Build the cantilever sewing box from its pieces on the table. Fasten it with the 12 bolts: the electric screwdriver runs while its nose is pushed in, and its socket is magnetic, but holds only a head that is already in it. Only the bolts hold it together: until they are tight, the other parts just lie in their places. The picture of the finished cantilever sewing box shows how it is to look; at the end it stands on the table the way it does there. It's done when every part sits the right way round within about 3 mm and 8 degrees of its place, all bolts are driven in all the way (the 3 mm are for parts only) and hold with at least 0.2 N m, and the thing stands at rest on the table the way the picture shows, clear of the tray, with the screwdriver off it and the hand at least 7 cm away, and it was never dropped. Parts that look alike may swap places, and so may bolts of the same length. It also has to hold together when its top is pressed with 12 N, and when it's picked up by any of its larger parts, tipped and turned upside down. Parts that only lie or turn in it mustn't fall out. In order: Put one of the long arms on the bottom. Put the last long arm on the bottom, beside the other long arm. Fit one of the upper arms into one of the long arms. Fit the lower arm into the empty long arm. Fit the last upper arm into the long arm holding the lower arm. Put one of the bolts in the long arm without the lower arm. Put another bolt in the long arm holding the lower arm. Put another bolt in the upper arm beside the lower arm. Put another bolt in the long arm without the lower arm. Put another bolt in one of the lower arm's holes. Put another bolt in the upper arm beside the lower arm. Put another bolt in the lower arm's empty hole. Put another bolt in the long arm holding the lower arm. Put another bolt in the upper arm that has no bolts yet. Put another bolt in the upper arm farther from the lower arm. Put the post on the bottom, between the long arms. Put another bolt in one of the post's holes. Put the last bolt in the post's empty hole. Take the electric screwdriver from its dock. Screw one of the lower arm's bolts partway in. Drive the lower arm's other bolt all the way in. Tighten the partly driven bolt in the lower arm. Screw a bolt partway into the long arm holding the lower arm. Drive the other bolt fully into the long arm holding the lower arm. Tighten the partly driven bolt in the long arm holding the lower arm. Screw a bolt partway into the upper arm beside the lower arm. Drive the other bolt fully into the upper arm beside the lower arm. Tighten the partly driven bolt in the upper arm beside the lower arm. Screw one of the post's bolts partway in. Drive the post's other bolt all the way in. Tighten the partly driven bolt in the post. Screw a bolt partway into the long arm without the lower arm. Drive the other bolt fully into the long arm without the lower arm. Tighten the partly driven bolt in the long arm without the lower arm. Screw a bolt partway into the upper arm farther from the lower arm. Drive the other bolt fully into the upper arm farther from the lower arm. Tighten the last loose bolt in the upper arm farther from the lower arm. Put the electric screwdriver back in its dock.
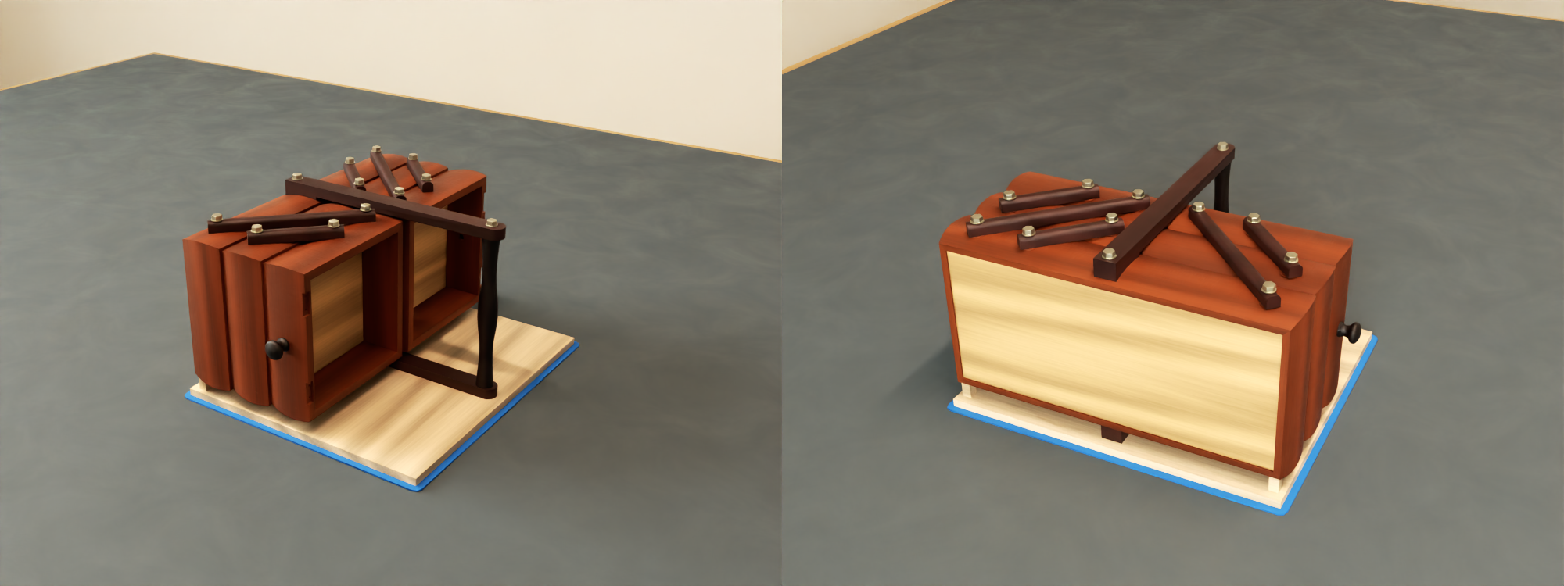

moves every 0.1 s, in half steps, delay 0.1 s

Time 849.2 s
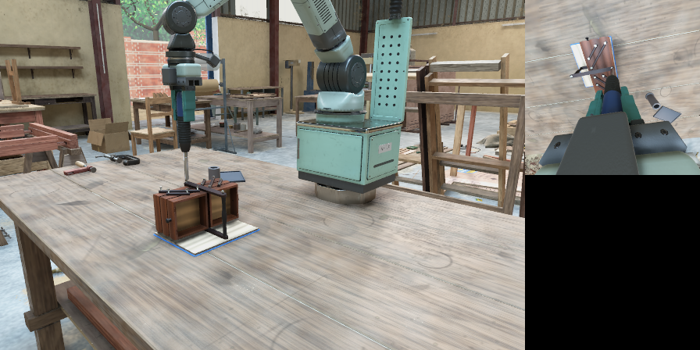C515 R452526489499600499428500570031e519429518

R501500504
R497500505
R496500501
R496500499
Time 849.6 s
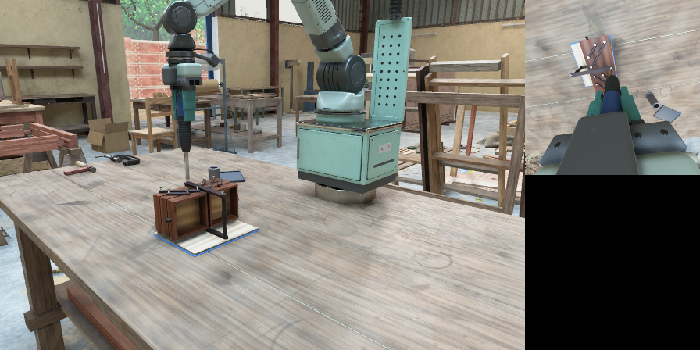C515 R452526490500600499428500570031e519429518

R497500497
R501500498
R502500500
R502500501
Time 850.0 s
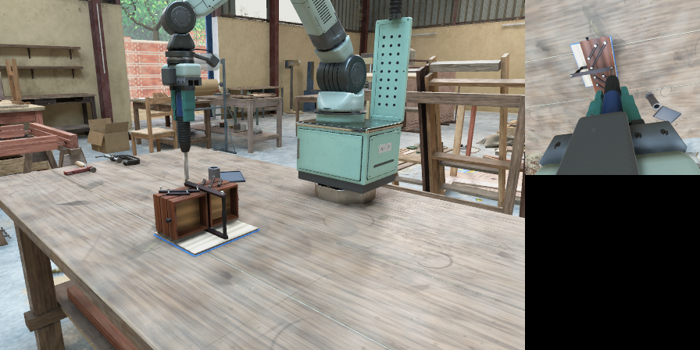C515 R452526489499600499428500570031e518429518

hold
hold
hold
hold
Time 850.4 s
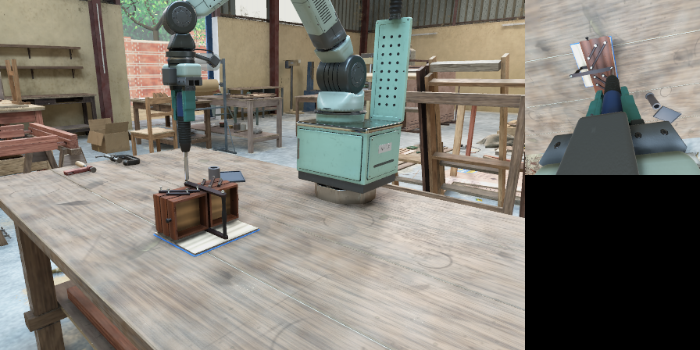C515 R452526489499600499428500570031e519429518

hold
hold
hold
R500500502500496498500
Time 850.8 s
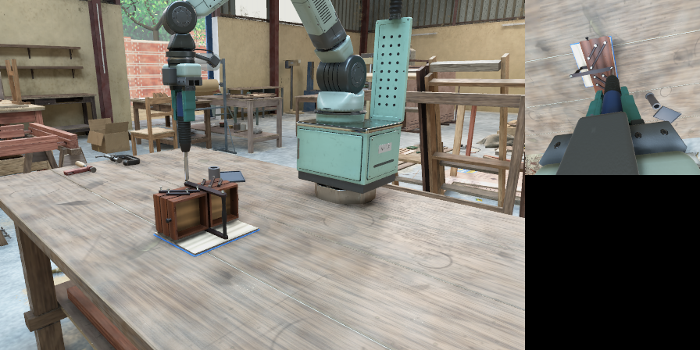C515 R452526489499600499428500570031e519429518

R500496502500488498500
R500496500502478500500
R500496498502470500500
R500496500500464500500
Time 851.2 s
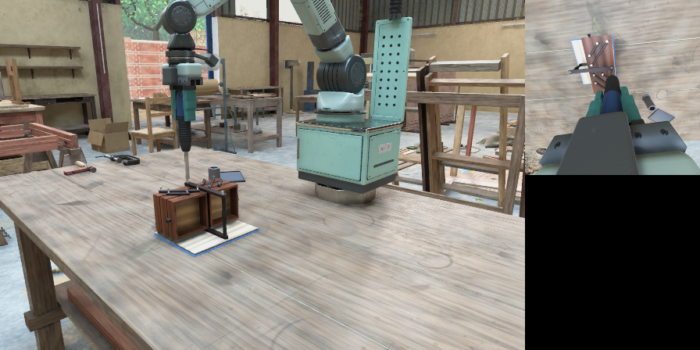C515 R452526489500600500421500561031e518429519

R499496502498462500500
R498498500500470500500
R498500500500486500500
hold
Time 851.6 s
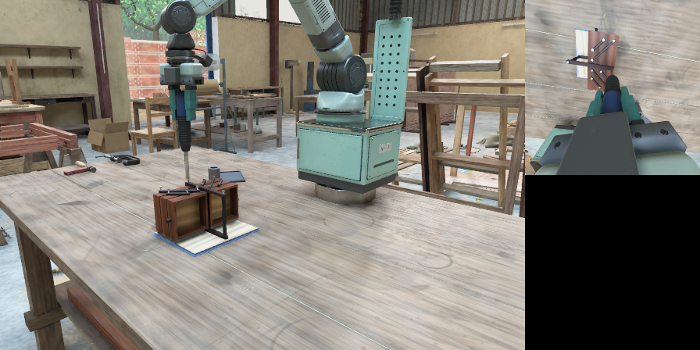C515 R452526490500600500409500542031e517428520

R500500502
hold
R498500500
R498500499
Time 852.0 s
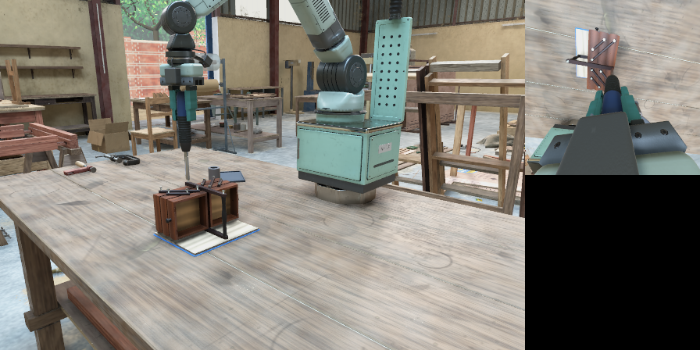C515 R452526490500600499409500541031e517428520

R499500496
R501500496
R503500497
R504500501
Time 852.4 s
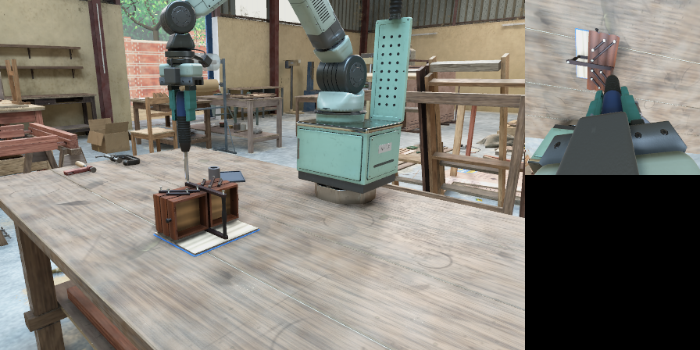C515 R452526489500600500409500541031e517429520

R503500503
hold
R498500500
hold
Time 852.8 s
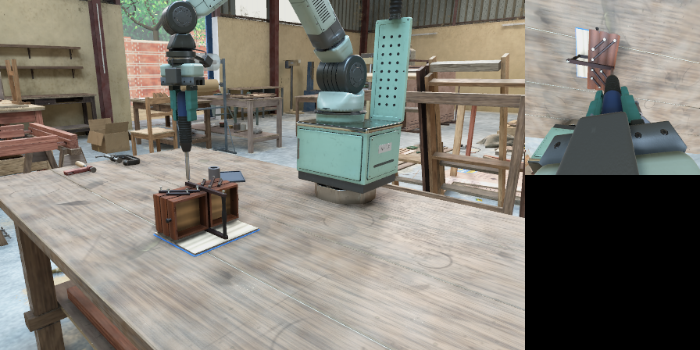C515 R453526490500600500409500541031e517428520

R498500499
hold
hold
hold
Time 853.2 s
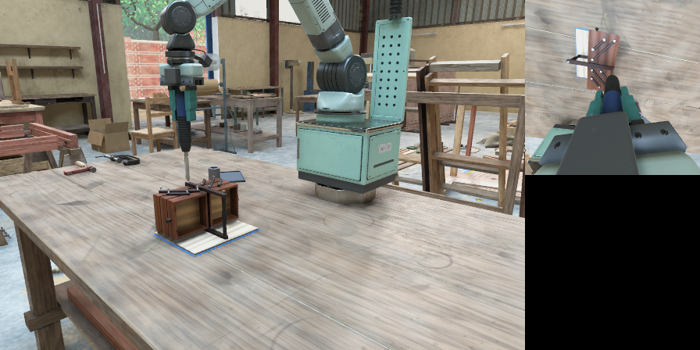C515 R452526490500600500409500541031e517429520

hold
hold
hold
hold
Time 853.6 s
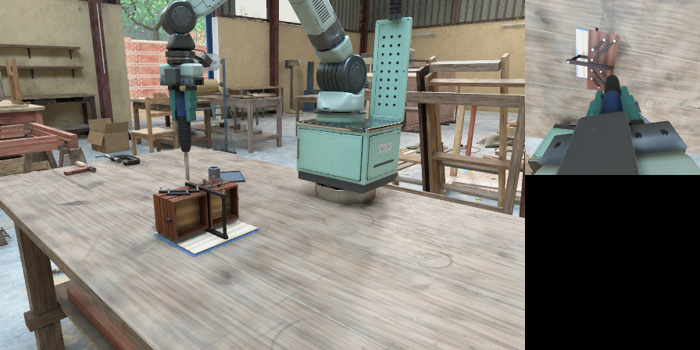C515 R452526490500600500409500541031e517429520

hold
R500498498500492500500
R500496500500484500500
R500496500498476500500
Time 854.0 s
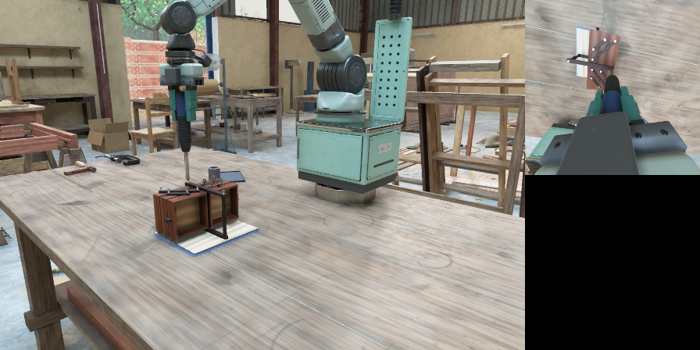C515 R452526489500600500407500538031e517429520

R500496500498468500500
R500496500500462500500
R500498500500462500500
R500500500500476500500
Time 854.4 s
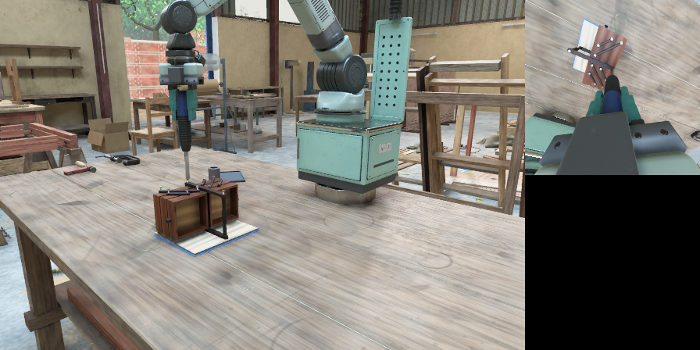C515 R452526489500600499401500515031e516428522

hold
R500500498
R501500498
R502500501
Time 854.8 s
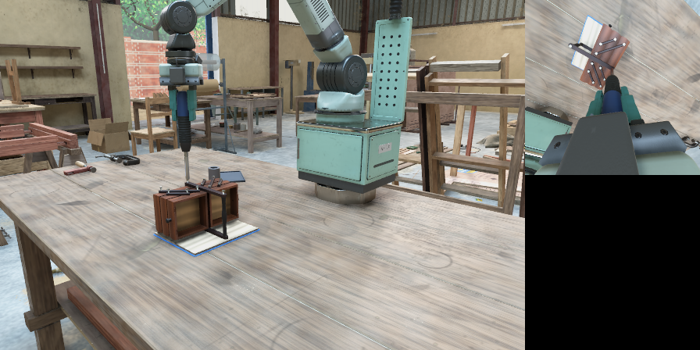C515 R452526489500600499400500508031e516428523

R503500503
R499500504
R497500503
R496500499
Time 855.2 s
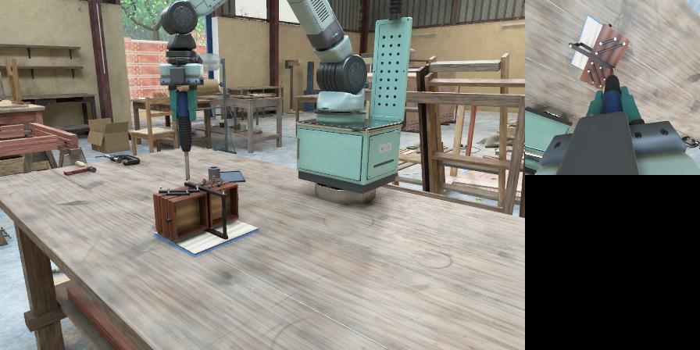C515 R452526490500600499400500508031e516428523

R497500497
R501500496
hold
R504500499
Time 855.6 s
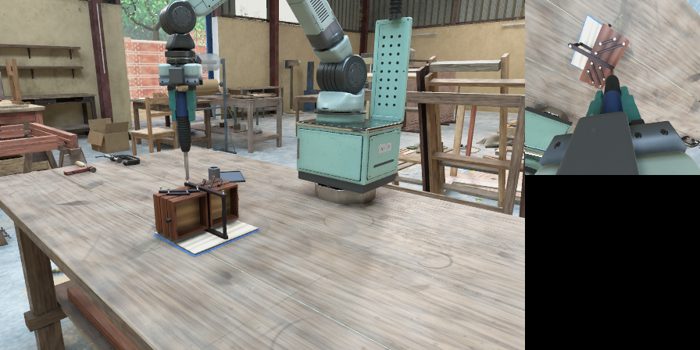C515 R452526489500600500400500508031e515428523

hold
hold
hold
hold
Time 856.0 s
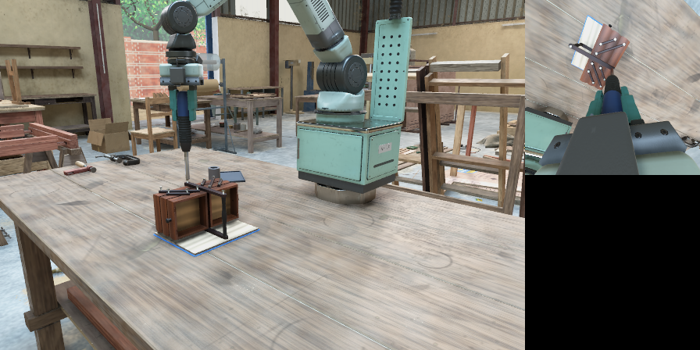C515 R452526489500600499400500508031e516428523

hold
hold
hold
hold
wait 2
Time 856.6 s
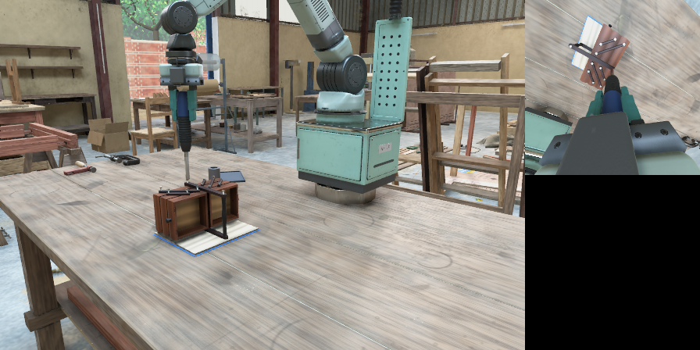C515 R452526489500600499400500508031e516428523

R500498500500502500500
R500492500500508500500
R500488498500514500500
R500490498500520500500
R501494496500520500500
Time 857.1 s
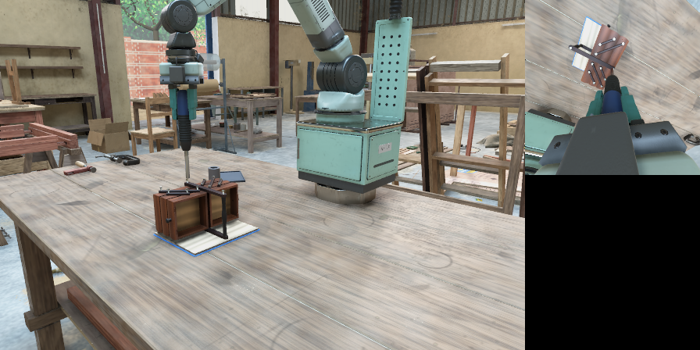C515 R452525489500600499401500513031e516428523

R502496491500516500500
R503496487500510500500
R503496487
R504498491
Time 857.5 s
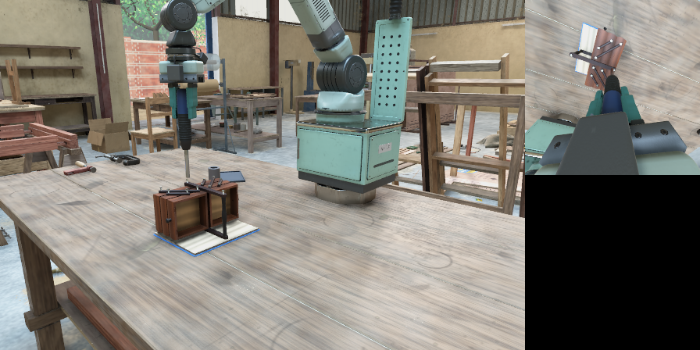C515 R453525488500600499403500524031e517428521

hold
R500498500
hold
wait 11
R499498504
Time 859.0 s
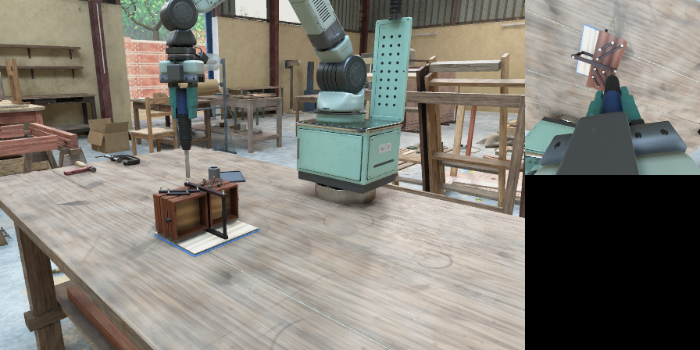C515 R453525486500600499403500525031e517428521

R493498512
R488498519
R487500522
R490500519
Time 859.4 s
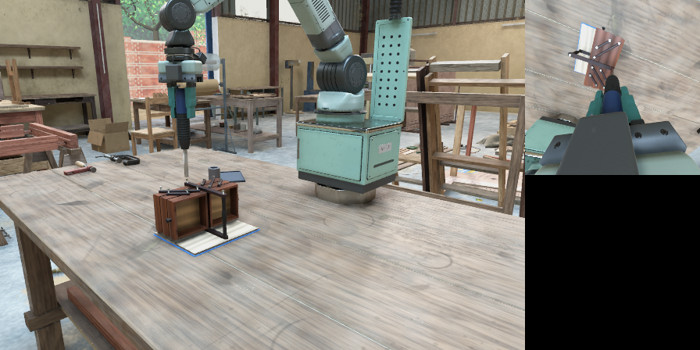C515 R452525489500600499403500525031e516428522

R493500514
R496500509
R499504504
R500508500
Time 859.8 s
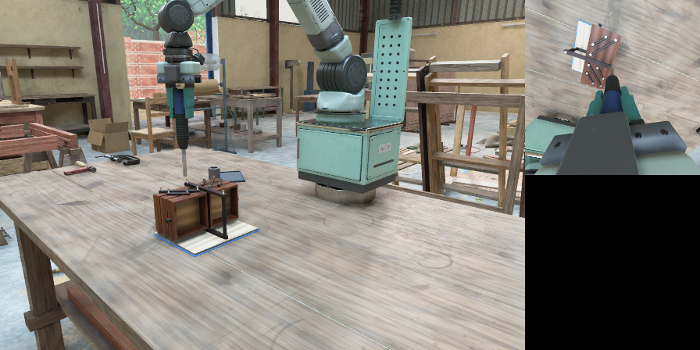C515 R450525492500600499403500525031e516428523

R500510498
R501508498
hold
R503500495
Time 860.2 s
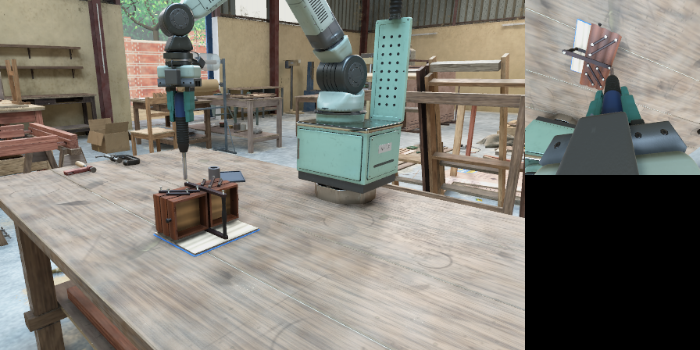C515 R450527492500600499403500525031e515429523

R503498495
R503498495
hold
R500496500
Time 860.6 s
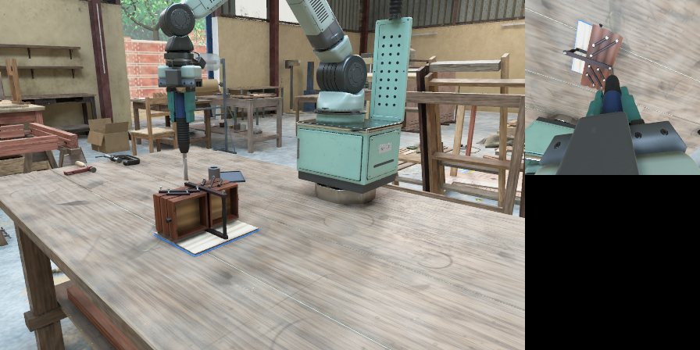C515 R451527491500600499403500525031e515429522

R499492502
R499488502
R499486502
R497488497
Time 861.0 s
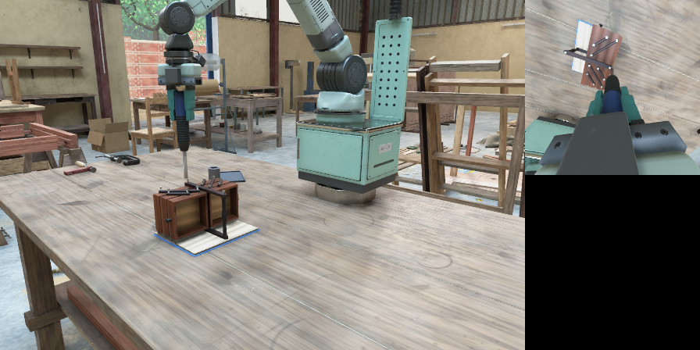C515 R451526491500600499403500525031e515428522

R493492487
R492496483
R494498485
R495498489
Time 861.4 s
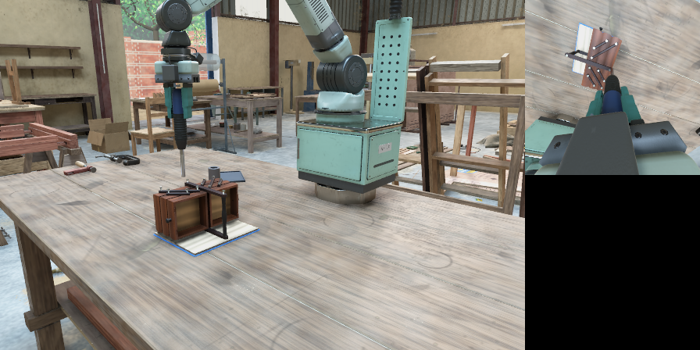C515 R449525489500600499403500525031e515429522

hold
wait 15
R502498501
R505498503
R505500505
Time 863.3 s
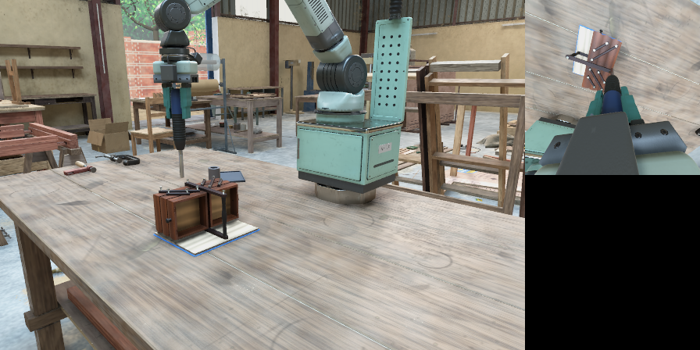C515 R449525488500600499403500525031e515430521

R507500504
R507500504
R507500504
R507500504
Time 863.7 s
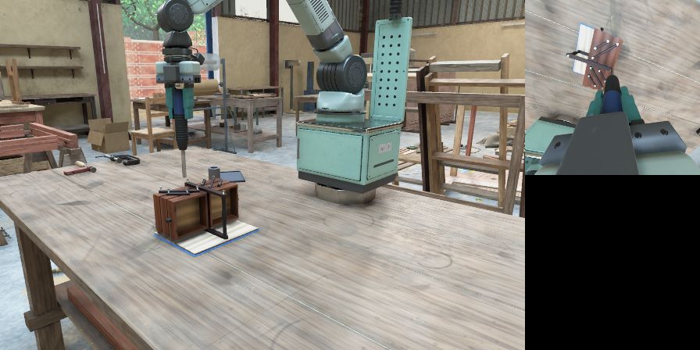C515 R451525489500600499403500525031e515429522

R507500504
R505500503
R502500501
R500500500
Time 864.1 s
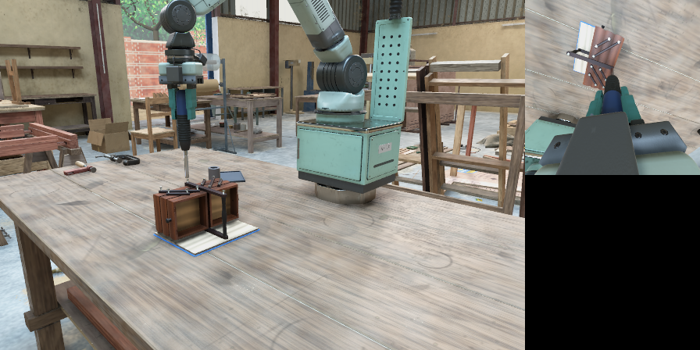C515 R452526490500600499403500525031e516428522

R500500500
R500502500
hold
R500502500
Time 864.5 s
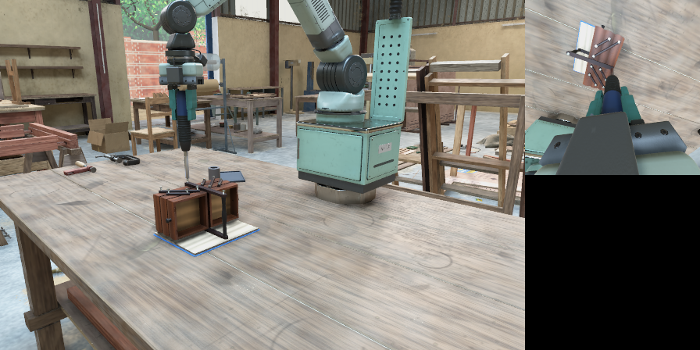C515 R452526490500600499403500525031e516428522

hold
R500500500
R500498500
hold
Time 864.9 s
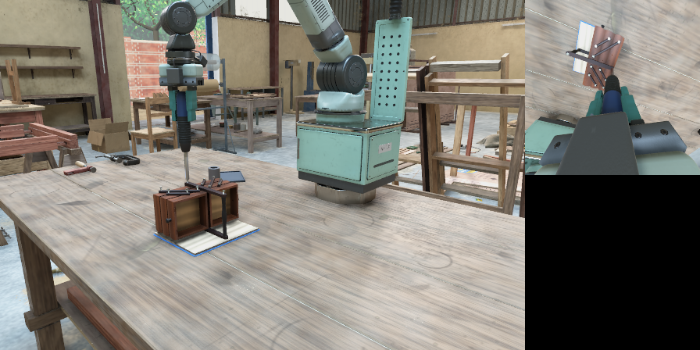C515 R452527490500600499403500525031e516428522

hold
hold
hold
hold
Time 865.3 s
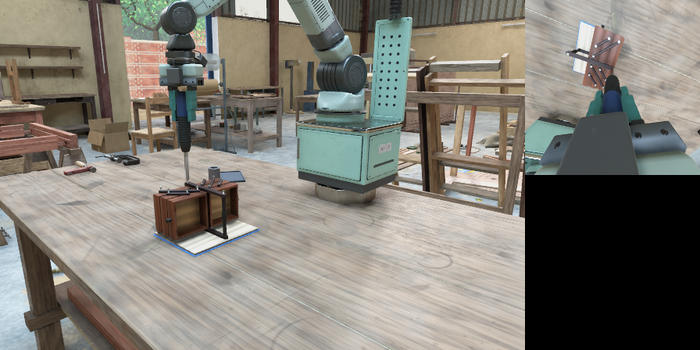C515 R452526490500600499403500525031e516428522

hold
hold
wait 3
R500500500
hold
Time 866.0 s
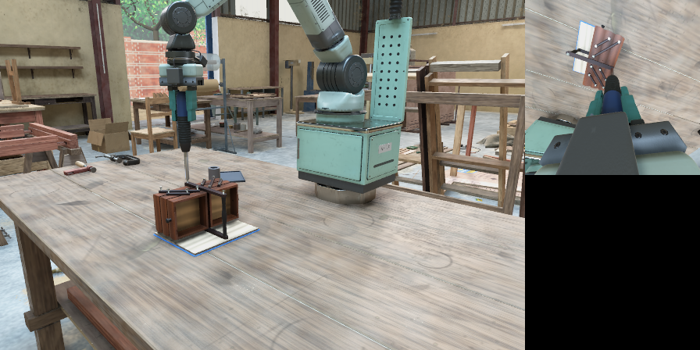C515 R452526490500600499403500525031e516428522

hold
hold
hold
hold
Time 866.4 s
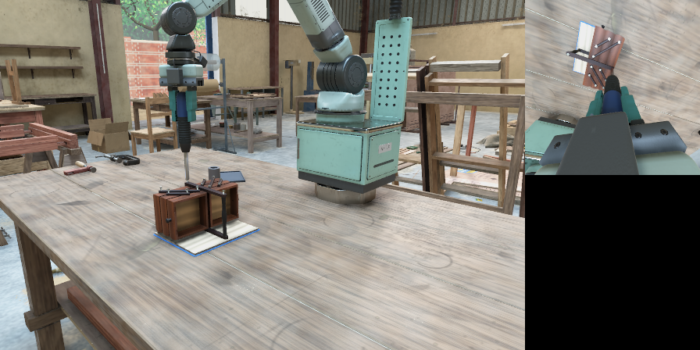C515 R452527490500600499403500525031e516428522

hold
hold
hold
hold
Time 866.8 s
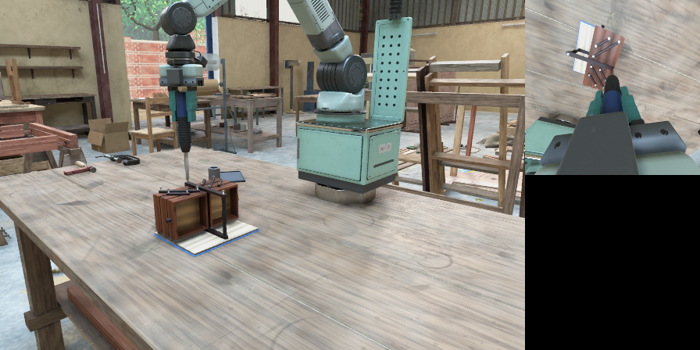C515 R452527490500600499403500525031e516428522

hold
R500496500
R500496498
R501496498
R501498498
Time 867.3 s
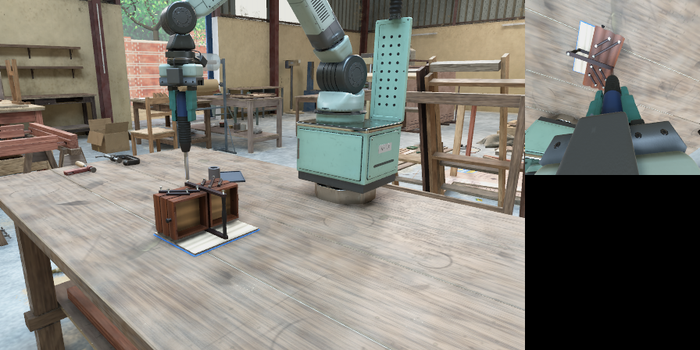C515 R452526490500600499403500525031e516428522

hold
R500502500
hold
hold
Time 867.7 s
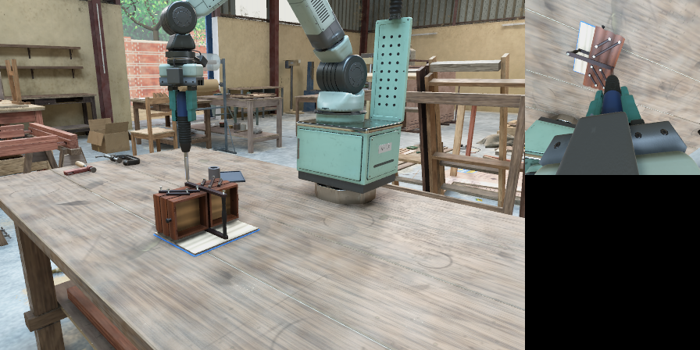C515 R452527490500600499403500525031e516428522

hold
hold
hold
hold
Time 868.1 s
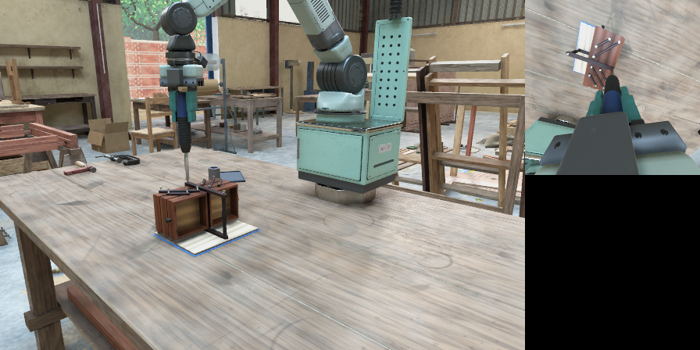C515 R452527490500600499403500525031e516428522

hold
hold
R500500500
R502504500
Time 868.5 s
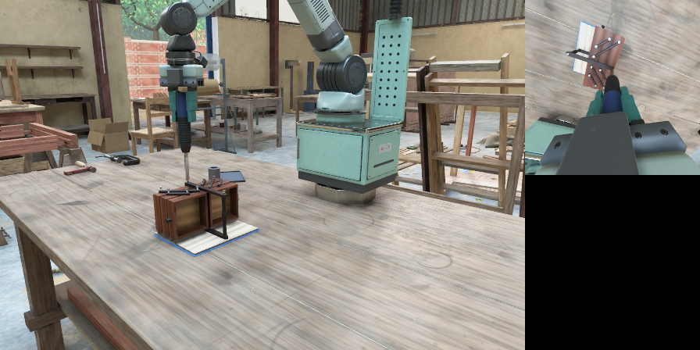C515 R452527490500600499403500525031e516428522

R502506500
R502510500
hold
R500508500
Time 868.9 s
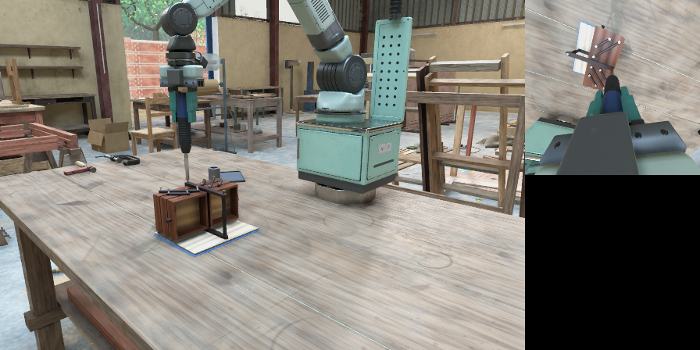C515 R452527490499600500403500525031e516428522

hold
hold
hold
hold
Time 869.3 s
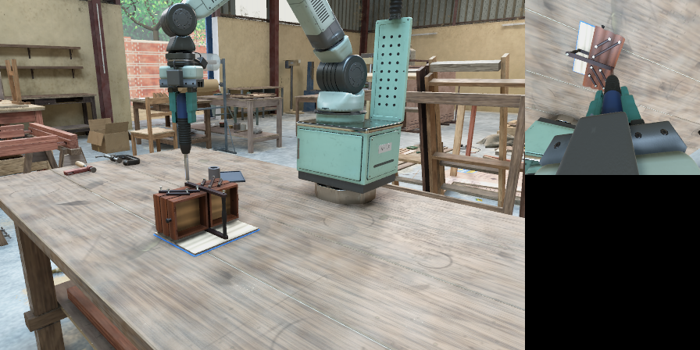C515 R452527490500600500403500525031e516429522

hold
hold
hold
R500508500
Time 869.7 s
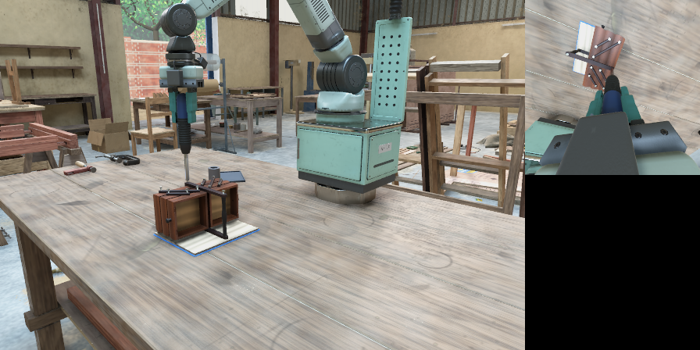C515 R452528490500600500403500525031e516429522

hold
hold
hold
hold
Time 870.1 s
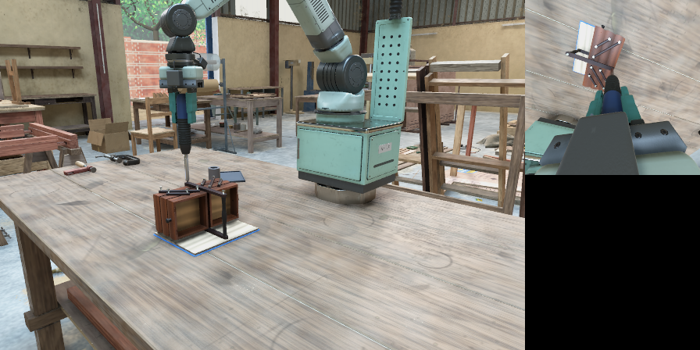C515 R452528490500600500403500525031e515429522

hold
hold
R502502500
R502498500
